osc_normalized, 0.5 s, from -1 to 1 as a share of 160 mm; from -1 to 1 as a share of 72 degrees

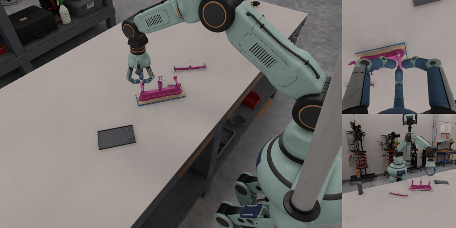R 611 47 135, 0 0 -100, 98 19 0, 14, tips 0 -15 132, 13 7 133, -13 7 133. Base. Camera -14 649 836, 42 -54 -73, -79 -61 -1

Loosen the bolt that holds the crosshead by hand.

[0.008, -0.002, -0.175, 0.000, 0.000, 0.000, 0.80, 0.000, 0.000, 0.000, 0.000, 0.000, 0.000, 0.000, 0.000, 0.000, 0.000, 0.000, 0.000]
